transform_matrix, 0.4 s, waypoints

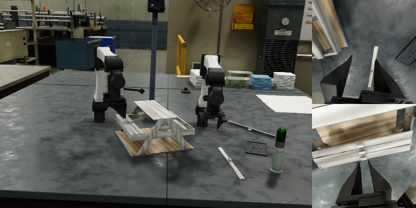R 376 -113 142, 7 3 -100, 92 39 8, 23. L 398 295 111, -1 1 -100, 0 100 1, 62. Camera 1751 82 589, -96 -3 -27, -4 100 3
right matrix: -0.389 0.919 0.072 0.376 0.921 0.387 0.029 -0.113 -0.002 0.077 -0.997 0.142; gripper: 0.023
left matrix: -1.000 0.005 -0.010 0.398 0.005 1.000 0.006 0.295 0.010 0.006 -1.000 0.111; gripper: 0.062

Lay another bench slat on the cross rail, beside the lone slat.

right matrix: -0.522 0.846 0.109 0.371 0.852 0.522 0.028 -0.153 -0.033 0.107 -0.994 0.161
left matrix: -1.000 0.006 -0.011 0.422 0.006 1.000 0.006 0.304 0.011 0.006 -1.000 0.114; gripper: 0.024
